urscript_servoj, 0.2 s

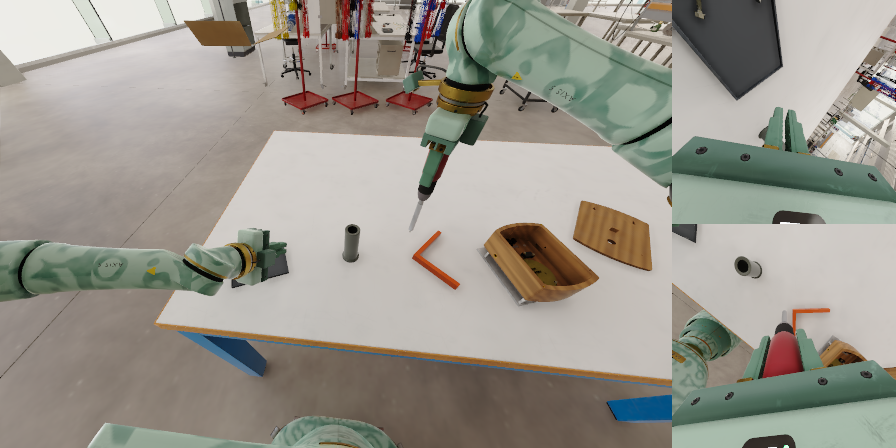R joints 105 27 -75 85 142 -134 49, 545 -136 1051, 1 2 -100, 87 -50 0, 35. L joints 79 60 -104 129 23 -56 18, 495 178 841, 71 -32 -63, 66 -2 75, 6. Torso joints 266. Base. Head 6 48. Camera 175 8 1299, 67 6 -74, 10 -100 0
servoj([1.8312, 0.4792, -1.3123, 1.4910, 2.4842, -2.3412, 0.8480]) # right
rq_move(174) # right
servoj([1.3831, 1.0516, -1.8103, 2.2464, 0.3982, -0.9850, 0.3125]) # left
rq_move(242) # left
set_torso([0.266])
set_base([0.000, 0.000, 0.0000])
set_head([0.0960, 0.8329])

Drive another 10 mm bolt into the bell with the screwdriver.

servoj([1.8077, 0.5484, -1.2725, 1.4928, 2.4996, -2.4001, 0.8159]) # right
rq_move(199) # right
servoj([1.3993, 1.0706, -1.7645, 2.2226, 0.6091, -0.9766, 0.4432]) # left
rq_move(237) # left
set_torso([0.265])
